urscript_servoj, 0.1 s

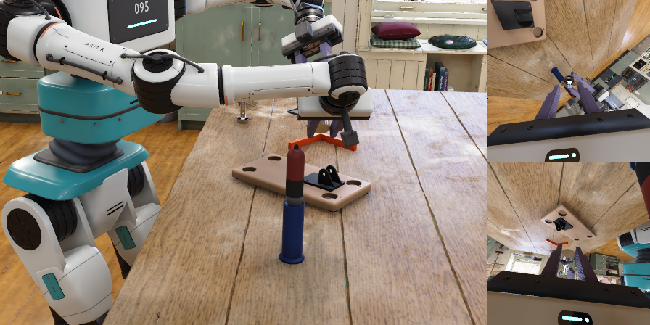R joints 77 3 -64 36 -65 93 93, 523 70 203, -39 68 -62, -87 -50 0, 34. L joints 91 71 -89 120 -75 41 -56, 483 141 260, 39 -68 -62, 87 6 49, 44. Torso joints 345. Base. Camera 953 -1105 619, -43 83 -36, 89 46 1
servoj([1.3526, 0.0507, -1.1241, 0.6360, -1.1428, 1.6199, 1.6231]) # right
rq_move(187) # right
servoj([1.5825, 1.2456, -1.5496, 2.0966, -1.3161, 0.7112, -0.9694]) # left
rq_move(167) # left
set_torso([0.345])
set_base([0.000, 0.000, 0.0000])

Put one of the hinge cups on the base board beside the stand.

rq_move(253) # right
servoj([1.5815, 1.2377, -1.5510, 2.0960, -1.3271, 0.7088, -0.9730]) # left
set_base([0.000, 0.000, -0.0004])
